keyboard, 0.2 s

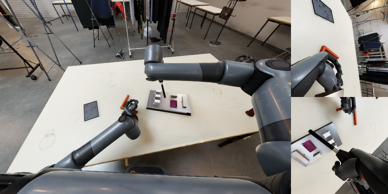R 129 367 477, 79 43 43, -58 75 31, 0, tips 37 57 106, 24 37 70, 6 36 69, -12 33 64. L -71 513 400, 41 -9 91, 70 -60 -38, 0, tips 17 -40 107, 24 -50 108, 6 -44 65, -13 -42 58. Base. Camera 609, 0 77 64, 100 0 0

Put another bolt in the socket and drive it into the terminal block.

R> a33 r5 s8 k10 q13 j5 middle 0 -1 0
